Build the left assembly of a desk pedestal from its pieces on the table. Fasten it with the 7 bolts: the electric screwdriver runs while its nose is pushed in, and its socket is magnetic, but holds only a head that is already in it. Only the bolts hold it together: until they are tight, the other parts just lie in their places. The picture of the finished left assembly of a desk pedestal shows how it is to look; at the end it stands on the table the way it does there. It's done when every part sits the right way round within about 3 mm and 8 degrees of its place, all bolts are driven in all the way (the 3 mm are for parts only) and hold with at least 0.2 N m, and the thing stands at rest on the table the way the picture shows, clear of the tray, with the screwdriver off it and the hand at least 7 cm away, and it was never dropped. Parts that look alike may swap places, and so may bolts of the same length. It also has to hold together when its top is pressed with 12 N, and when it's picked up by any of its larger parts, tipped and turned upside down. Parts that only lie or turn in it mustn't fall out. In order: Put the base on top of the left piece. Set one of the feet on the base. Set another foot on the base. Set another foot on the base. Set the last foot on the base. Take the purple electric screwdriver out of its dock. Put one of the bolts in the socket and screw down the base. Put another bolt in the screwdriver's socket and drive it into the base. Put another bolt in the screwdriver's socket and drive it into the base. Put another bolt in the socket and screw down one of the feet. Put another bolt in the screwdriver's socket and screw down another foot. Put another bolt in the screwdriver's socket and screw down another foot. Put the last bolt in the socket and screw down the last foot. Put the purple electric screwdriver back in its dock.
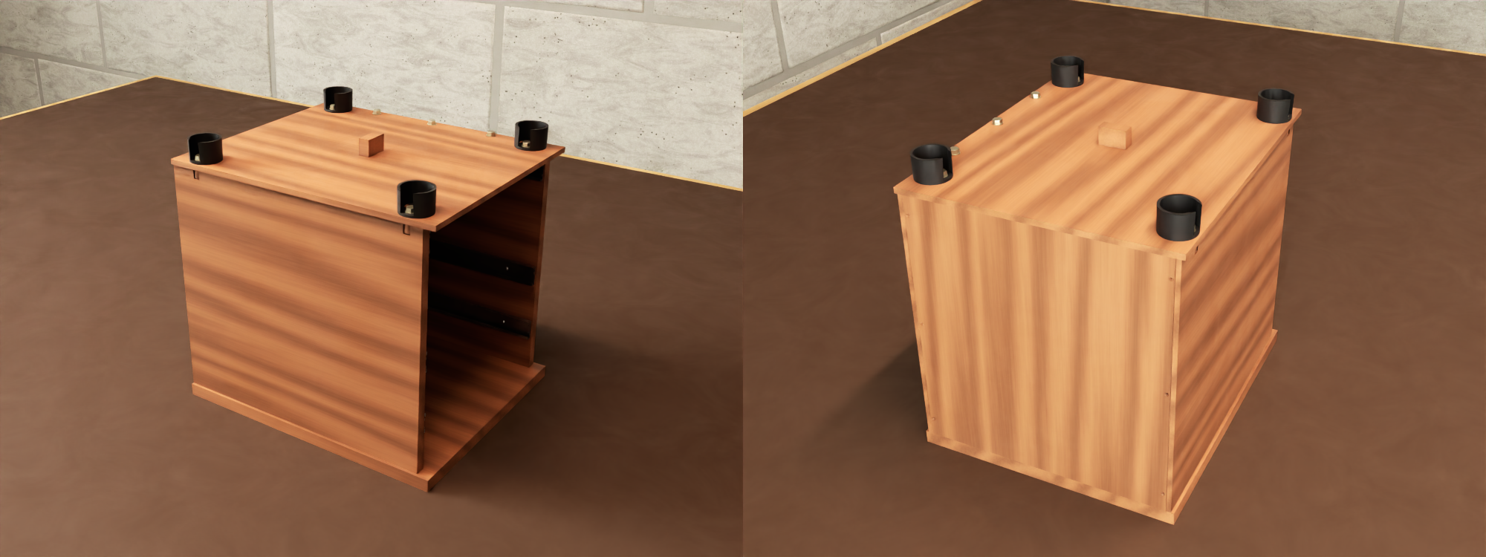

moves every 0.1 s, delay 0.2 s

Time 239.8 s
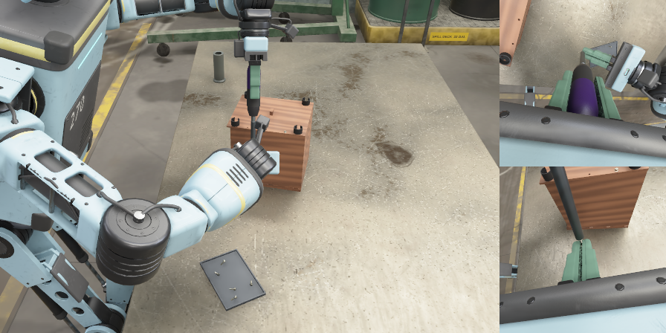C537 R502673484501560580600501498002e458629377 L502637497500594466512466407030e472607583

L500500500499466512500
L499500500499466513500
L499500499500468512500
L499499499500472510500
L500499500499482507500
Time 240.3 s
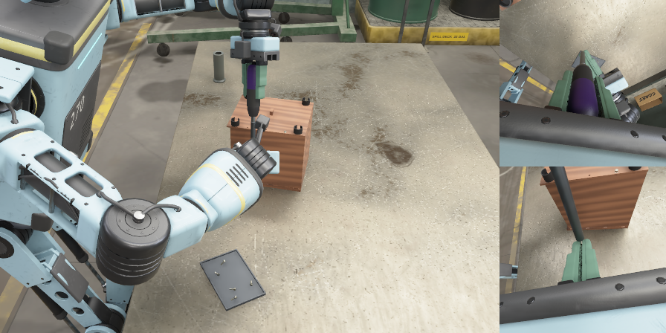C537 R502673484501560580600501498002e458629377 L502637497500594466572477434030e472606583

L500499500499493503500
hold
hold
Le503525494
hold
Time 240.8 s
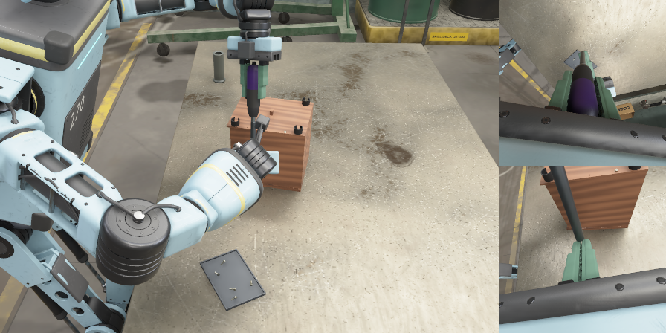C537 R502673484501560580600501498001e458629377 L502637497500594466586483452030e472606583

hold
hold
hold
hold
hold
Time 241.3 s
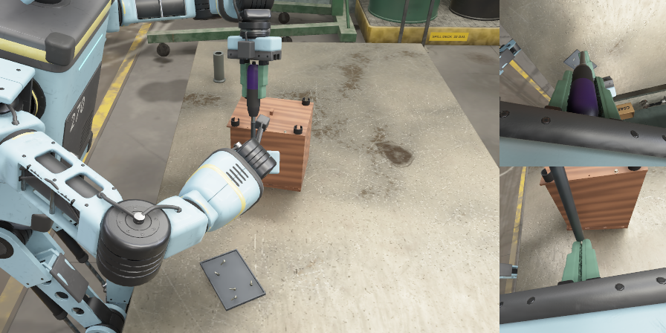C537 R502673484501560580600501498002e458629377 L502637497500594466586483452030e473612582

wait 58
R500501500500500500514
R500501500500500500511
hold
hold
hold
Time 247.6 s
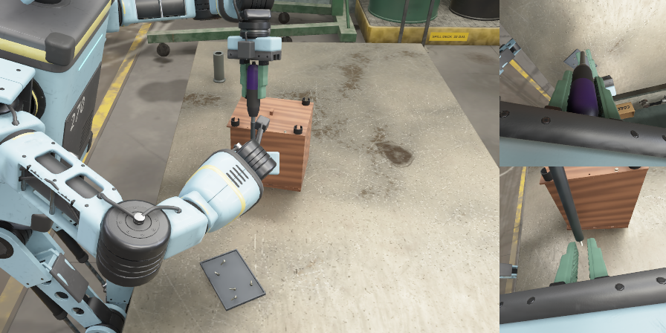C537 R502673484501560580600501498013e458630377 L502637497500594466586483452030e473612582

R500503497 L500495502
R499509492 L500490504
R495518483496502502500 L498484514504499500500
R490526475491504505500 L496482528510499500500
R487527473484507509500 L495483539515499499500
R486526474477510513503 L494489546517499500500e490472517
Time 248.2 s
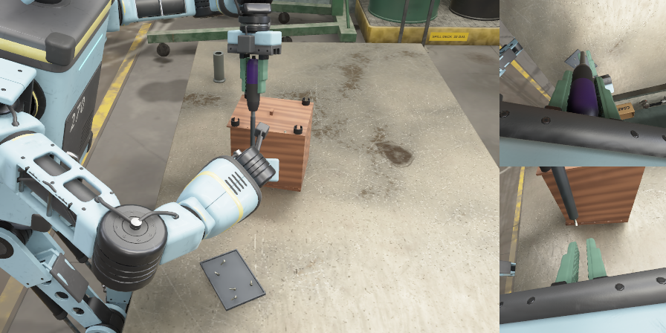C537 R501678480501562579600502497013e456631375 L502633500500595468586484452030e472609583

R487524474474512513500 L495499544516499500500e488469519
R485524472473514511496 L496509536514498500500e489474515
R484525471473515510500 L497514520510499500500e493486508
R485522470473516509500 L499511507e496492504
R485524471472516507500 L500508501
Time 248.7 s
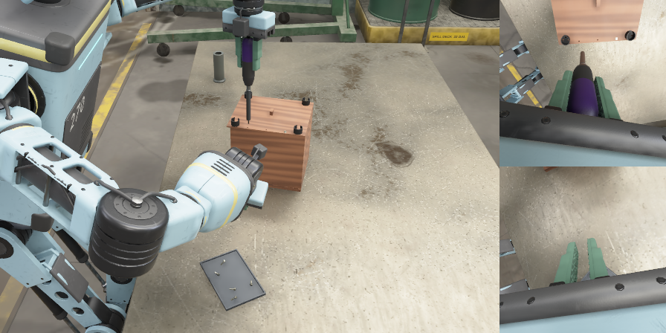C537 R493692465498588548595516474012e459621374 L499631522500600496587498452030e467596591

R486523473473516506500 L500504500
R487522475477514503500e512498520
R486526477482511502500
R489524484489507501500
R495518493
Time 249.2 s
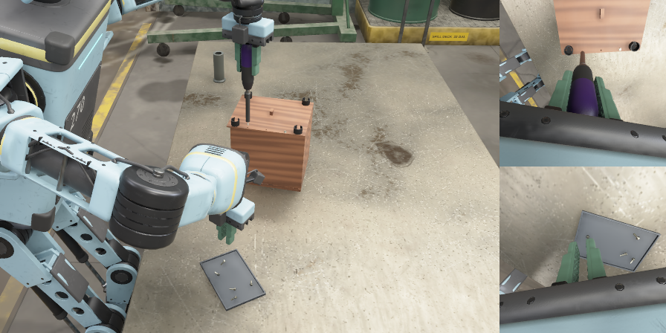C537 R486705450495600502581505441012e465617383 L499635524501600500587499451030e466594592

R499510498499500500500
R499504500
hold
L500499500
hold
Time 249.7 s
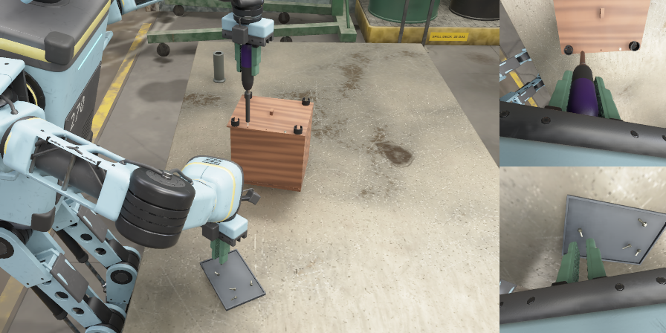C537 R483713445494599492577500436012e466620386 L499635523501600500587499451030e466594592

hold
hold
hold
hold
hold
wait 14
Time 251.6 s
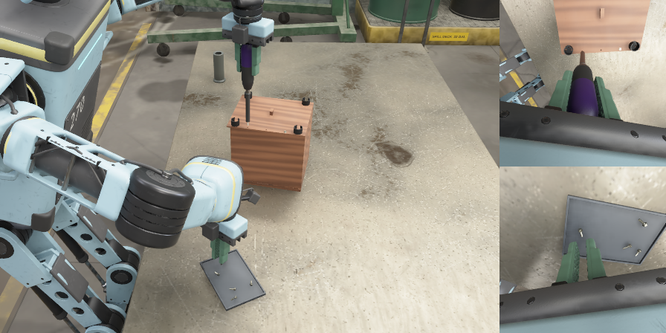C537 R483713445494599492577500436012e466620386 L499635523501600500587499451030e466594592

hold
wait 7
L499501501
L499502501
L499504501
L500503500
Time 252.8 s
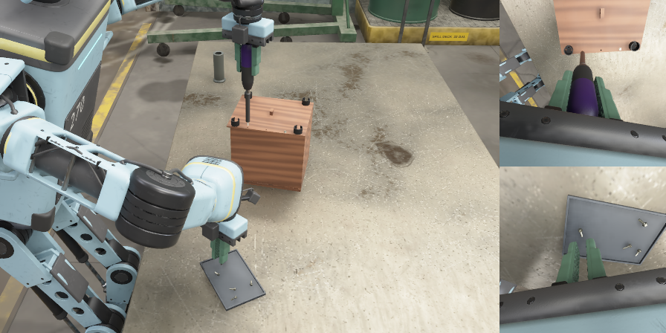C537 R483713445494599492577500436012e466620386 L499635524501600500587499451030e466594592

L501502500
hold
L500500501
L499500501
L498500501
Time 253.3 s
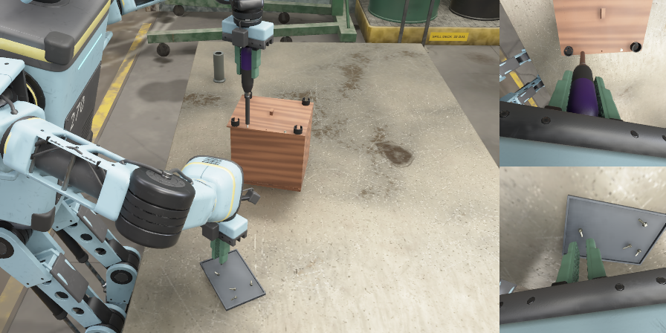C537 R483713445494599492577500436012e466620386 L499636524500600500587499451030e466595593

L498500500
L500500498
hold
L502500499
hold
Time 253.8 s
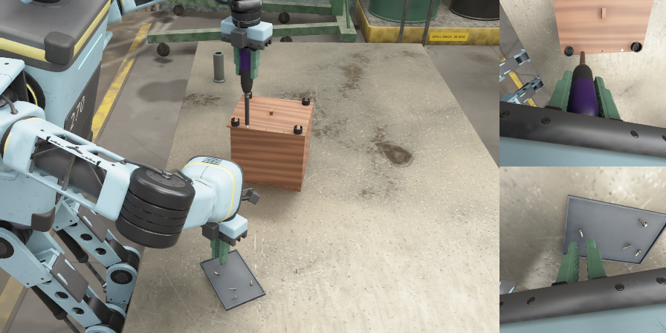C537 R483713445494599492577500436012e466620386 L498637524501600499587499451030e466596593

L500500501
L500500502
L499500501
hold
L500500500
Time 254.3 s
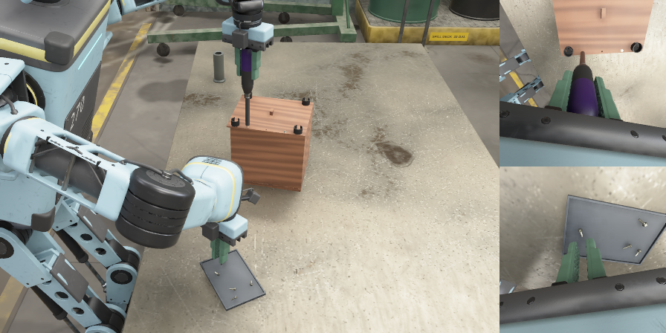C537 R483713445494599492577500436012e466620386 L499637524500600499587499451030e466596593

L500500500
hold
hold
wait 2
Le506532494
hold
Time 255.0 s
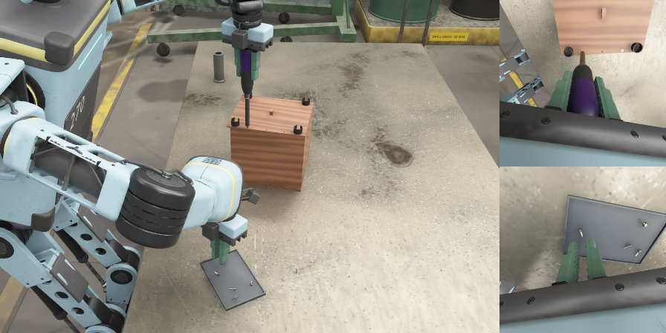C537 R483713445494599492577500436012e466620386 L499638524501600499587499451030e466596593

hold
hold
hold
hold
hold
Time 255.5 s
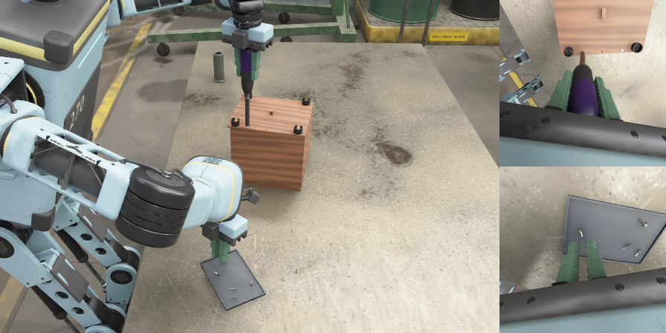C537 R483713445494599492577500436012e466620386 L499638524501600499587499451030e468604591

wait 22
L500500500
L500503500
L500505500
L500507500
hold
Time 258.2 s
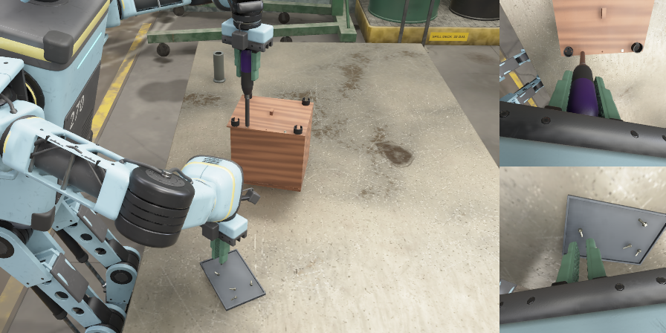C537 R483713445494599492577500436012e466620386 L499638524501600499587499451030e468604591

hold
hold
L500505501
hold
hold
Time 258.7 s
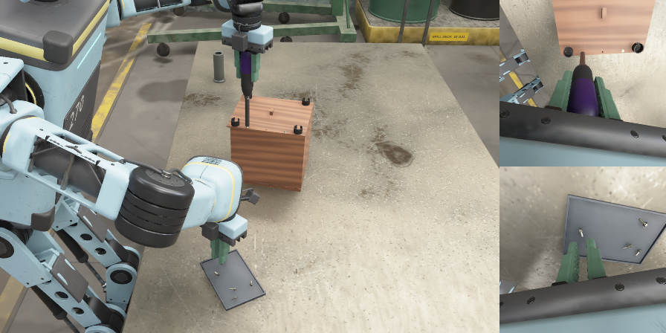C537 R483713445494599492577500436012e466620386 L499639524501600499587499451030e468605591

hold
L500505500
hold
hold
hold
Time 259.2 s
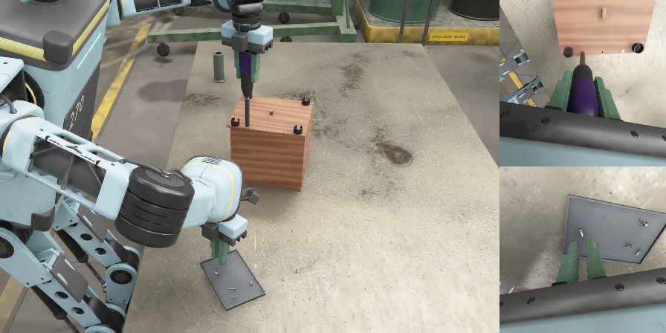C537 R483713445494599492577500436012e466620386 L499639524501600499587499451030e468605592

hold
hold
Le502514498
hold
L501506501
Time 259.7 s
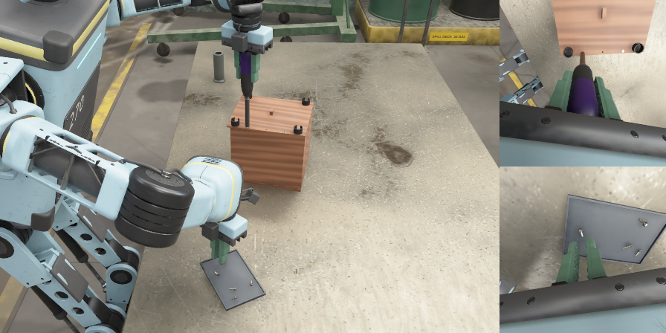C537 R483713445494599492577500436012e466620386 L498639524501600499587499451030e468605592

hold
L500504501
L500505500
hold
hold
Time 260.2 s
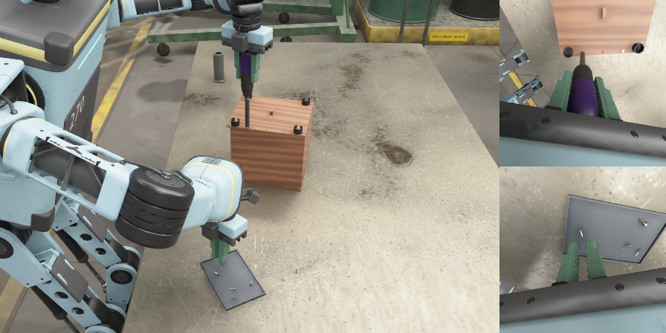C537 R483713445494599492577500436012e466620386 L498639524501600499587499451030e468608591

hold
hold
L500505501
hold
hold
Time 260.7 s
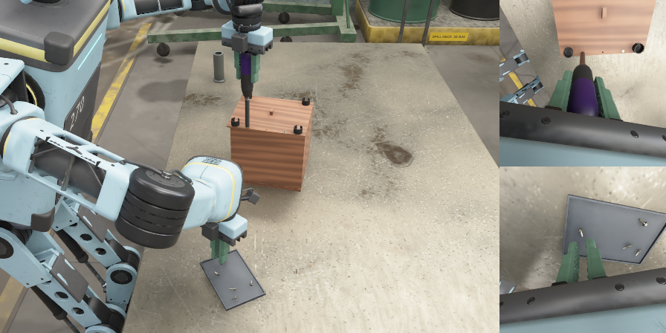C537 R483713445494599492577500436012e466620386 L499639524501600500587499451030e468608591

L501506500
hold
hold
L500505501
hold
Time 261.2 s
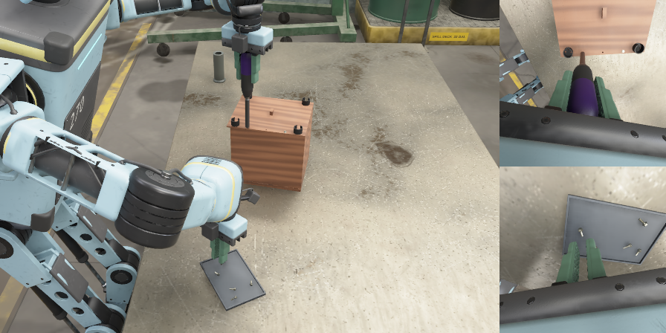C537 R483713445494599492577500436012e466620386 L499640524501600500587499451030e468608591

hold
L500506500
hold
R501501500
R501504500 L501505501
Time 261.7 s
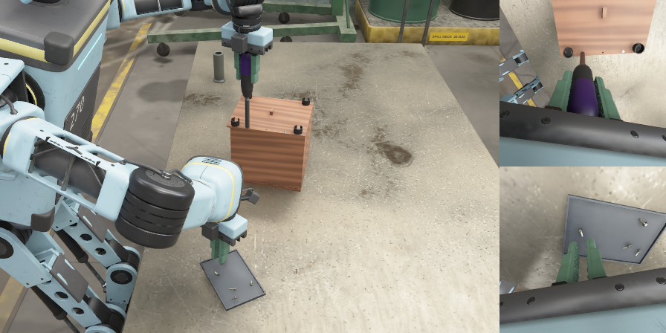C537 R483713445494599492577500436012e466620386 L498640524501600500587499451030e468608591

R501505500
R501506500
R501506500 L500506500
R500506499
R500505500
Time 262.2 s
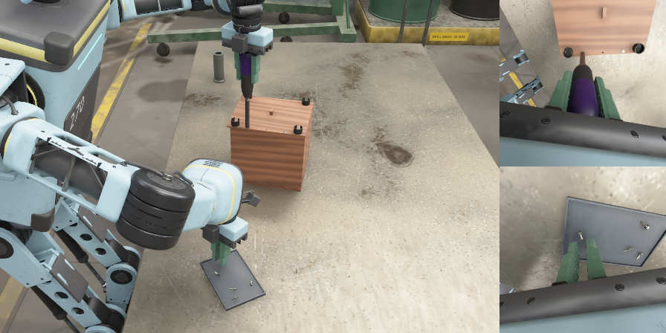C537 R483715445494599492577500436012e466622386 L499640524501600499587499451030e468609591

R500505500
R501505500
R501504500
hold
R501501500
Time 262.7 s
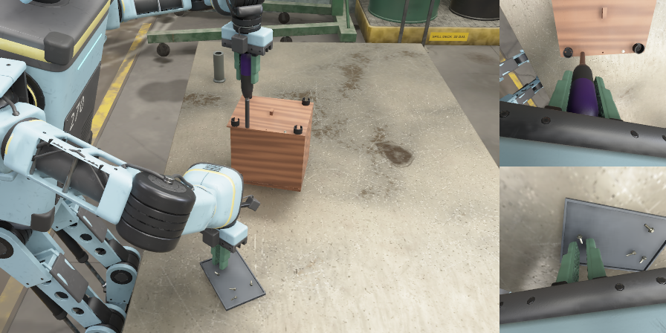C537 R483718445494599492577500436012e466623387 L499640524501600500587499451030e468609591

R501501500
R500502501
hold
R501501500
R501502500
hold
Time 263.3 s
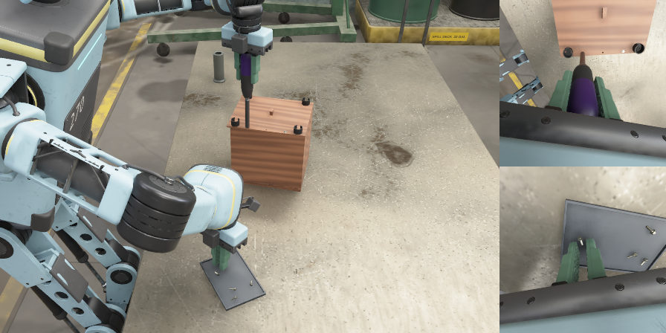C537 R483719445494599492577500436012e466624387 L498640524501600500587499451030e468609591

R500500500
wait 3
R501500500
hold
R501500500500500500495
hold
hold
R500501500500500500497
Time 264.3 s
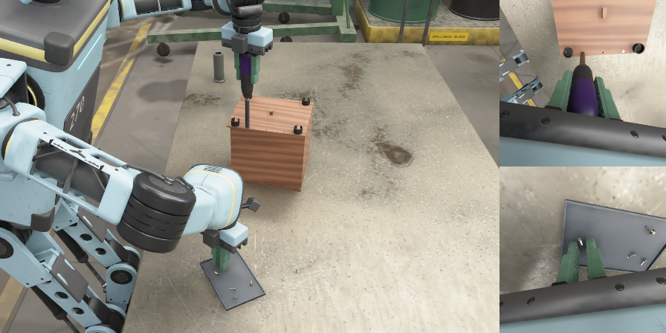C537 R483719445494599492577500436011e466624387 L499640524501600500587499451030e468609591

hold
hold
hold
hold
hold
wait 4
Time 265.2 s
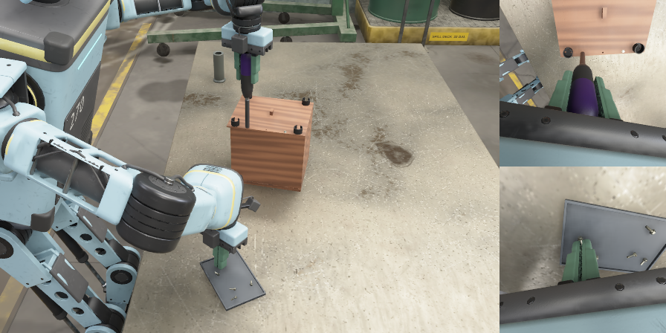C537 R483719445494600492577500436002e466624387 L499640524501600500587499451030e468609591

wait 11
R500499500 L500500501
R500495500 L500481500e499476501
R501489500 L500468500e497460501
R501484500 L500471500e496467501
R499486500 L499485500
R499493500
hold
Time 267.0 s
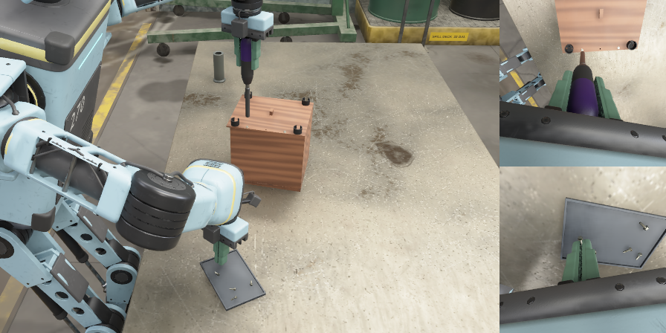C537 R483714445494600492577500436002e466621386 L499630524501600500587499451030e467597591

L500500500
hold
hold
hold
hold
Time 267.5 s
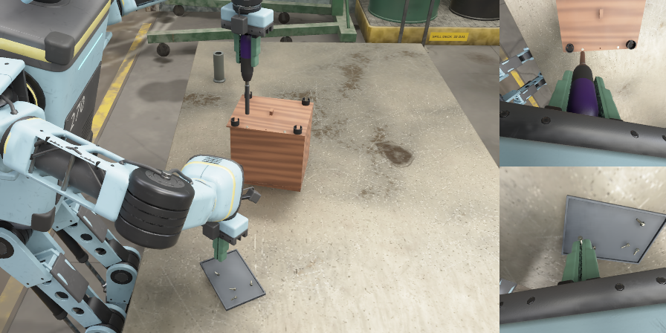C537 R483712445494600492577500436002e466620385 L498629524501600500587499451030e467596591

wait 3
R500500501
R502495503 L501497497499502500500e499494499
R504489506501499500500 L501495494499505500500e500490498
R508483513507495500500 L501495491497512500500e500490497
R509480519514491500500 L502499488495519500500
R514475523520488497500 L503496485493524498500
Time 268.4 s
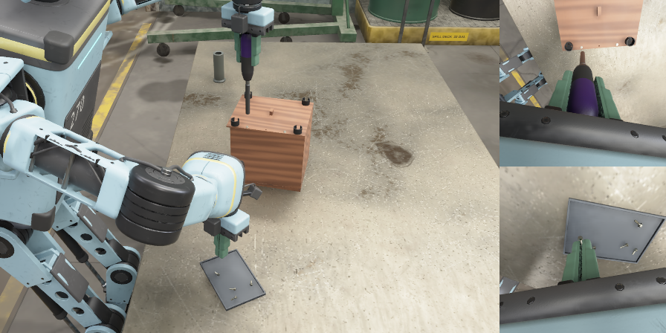C537 R484710447494600493577500437002e466619386 L499628522501600499585499448030e467593591

R513479524524485496500 L503502482493527498500
R514477526527484494500 L503501482492528497500
R515475528527485492500 L503501482492528497500e503506496
R515474528527486491500 L502503483493527496500
R515473527527486490500 L502504484492527495500
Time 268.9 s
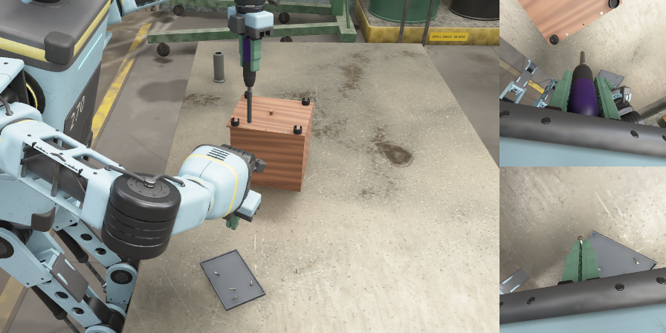C537 R491697459497595529591515461002e461618378 L500628514500599486554488416030e469596588

R513474526527486488500 L502505483492528494500
R512474525526488487500 L502506483492527493500
R512473526521491489500 L502506483493525493500
R512474526514495492500 L502506484494522493500
R507480522507497495500 L501506487496514495500
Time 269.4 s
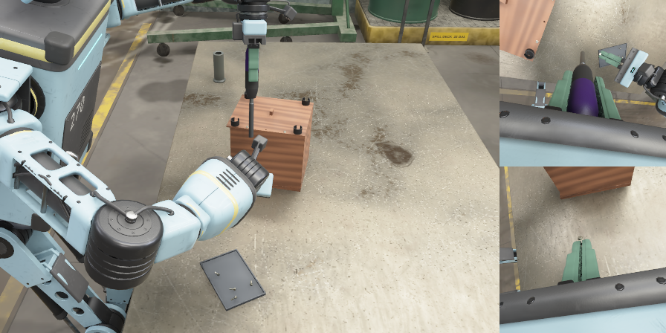C537 R498683474500570572599507493002e455628373 L502631504499596472503472404030e471602586

R503488516 L500507491497507498500
R501493509e506494505 L500504495
hold
hold
hold
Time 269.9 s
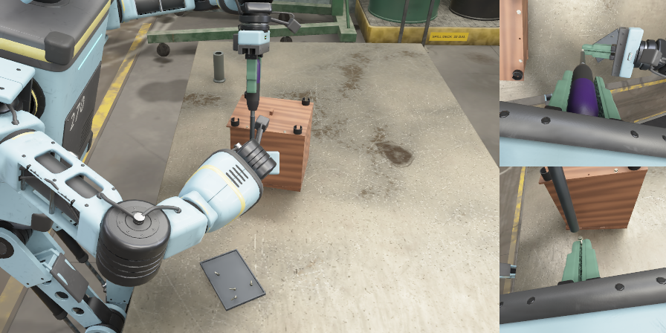C537 R502673484501560580600500499002e458629377 L502634498499594466478466408030e472606584

hold
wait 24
L501501500
L501503500
L501505499
L500505498
